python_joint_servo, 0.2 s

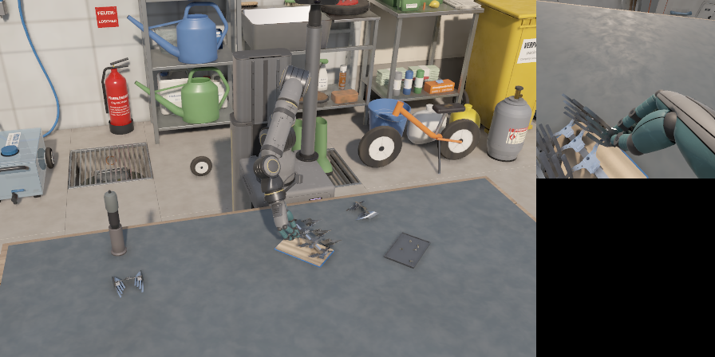R joints -30 17 -56 120 61 40 -24, 473 -60 845, 1 56 -83, 83 -47 -30, 0, tips 13 32 105, 18 44 106, 3 44 106. Torso joints 430. Base. Camera 1736 -502 1843, -82 23 -52, 26 96 1
arm.servo_j([-0.518, 0.304, -0.972, 2.092, 1.069, 0.693, -0.418])
arm.gripper.move(0.000)
arm.move_thumb(0.013, 0.032, 0.105)
arm.move_index(0.018, 0.044, 0.106)
arm.move_middle(0.003, 0.044, 0.106)
torso.move(0.430)
base.move(0.000, 0.000, 0.000)

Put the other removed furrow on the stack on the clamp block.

arm.move_index(0.018, 0.045, 0.106)
arm.move_middle(0.003, 0.045, 0.105)
